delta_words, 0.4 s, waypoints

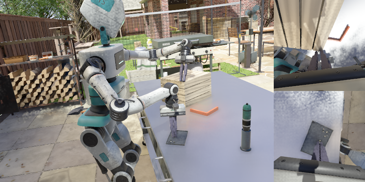R 137 605 1116, 0 100 0, -100 0 6, 2. L 269 415 1523, -24 88 -42, 87 0 -49, 12. Base. Camera 1380, -3 29 96, 99 11 0

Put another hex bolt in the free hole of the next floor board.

R left 1 up 136 tipaway 0 close 2 L right 3 up 69 near 96 tipnear 2 ccw 3 tipleft 1 open 1 B500500500
